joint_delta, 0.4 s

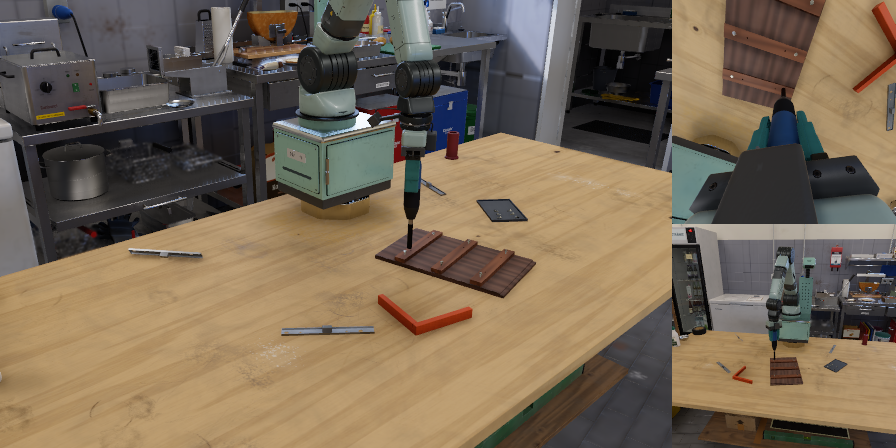R joints 5 27 -7 128 7 26 -57, 361 -97 190, 0 0 -100, 64 -77 0, 36. Camera 1220 -1065 647, -69 60 -40, 66 75 0

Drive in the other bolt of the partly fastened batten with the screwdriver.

R503499500501500500497490
